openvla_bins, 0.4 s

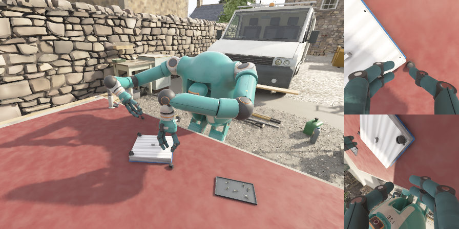R -189 -8 990, 66 74 13, -48 28 83, 28, tips 0 -23 146, 12 22 147, -12 22 146. L -15 150 780, 3 92 39, 73 25 -63, 25, tips 0 22 145, 12 -21 146, -12 -21 146. Base. Camera 1312, 2 -90 -43

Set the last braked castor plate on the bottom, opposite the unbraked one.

128 128 128 128 128 128 57 128 128 128 128 128 128 128 128 128 129 124 124 129 166 147 55 128 129 128 128 127 128 128 127 128 128 128 128
